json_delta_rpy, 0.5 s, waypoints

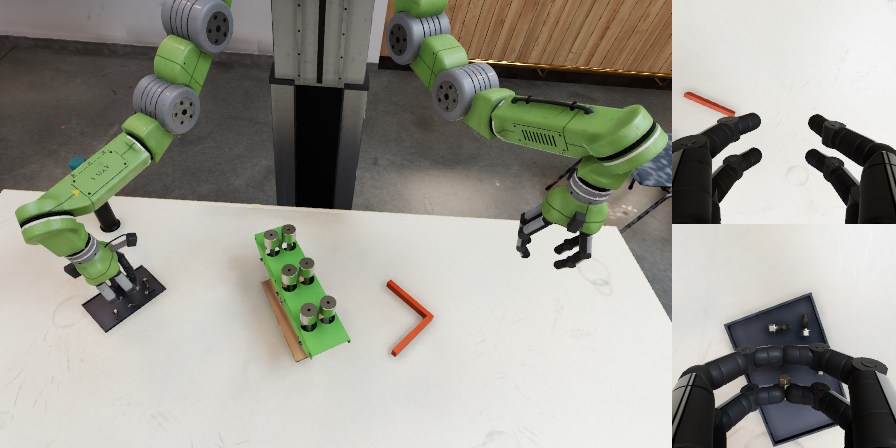R 480 -394 788, -12 20 -97, 85 53 0, 0, tips 18 -5 130, 18 5 129, -18 8 129, -18 -7 129. L 499 440 1019, 0 0 -100, 35 94 0, 42, tips 18 29 147, 18 -29 147, -18 -29 146, -18 29 147. Base. Camera 970 25 1591, -66 4 -75, -2 100 7

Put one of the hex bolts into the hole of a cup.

{"right": {"position": {"x": 22.3, "y": 60.4, "z": 49.0}, "rotation": {"roll": -10.5, "pitch": -12.2, "yaw": 31.9}, "thumb": {"thumb_x": 0.0, "thumb_y": 7.9, "thumb_z": -4.9}, "index": {"index_x": 0.0, "index_y": -12.9, "index_z": -8.0}, "middle": {"middle_x": 0.0, "middle_y": -10.5, "middle_z": -6.3}, "ring": {"ring_x": 0.0, "ring_y": 10.4, "ring_z": -6.2}}, "left": {"position": {"x": -0.5, "y": 0.8, "z": -0.2}, "rotation": {"roll": -0.1, "pitch": -0.1, "yaw": 0.0}, "thumb": {"thumb_x": 0.0, "thumb_y": -0.8, "thumb_z": 0.3}, "index": {"index_x": 0.0, "index_y": 0.4, "index_z": 0.1}, "middle": {"middle_x": 0.0, "middle_y": -0.5, "middle_z": 0.0}, "ring": {"ring_x": 0.0, "ring_y": 0.7, "ring_z": 0.0}}, "base": {"forward": 0.1, "left": 0.0, "turn_left": 0.0}}
